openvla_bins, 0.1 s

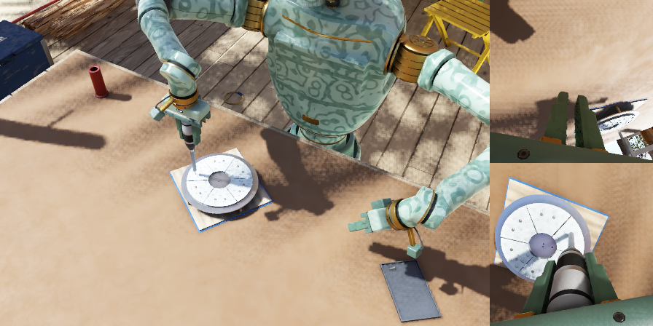R -142 -69 1115, 1 67 74, -87 -37 34, 33. L 275 157 1062, -52 30 80, -83 5 -55, 10. Base. Camera 976, 0 -66 -75

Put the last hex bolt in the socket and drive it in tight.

128 128 128 128 128 128 52 131 131 127 132 127 115 23 128 128 128
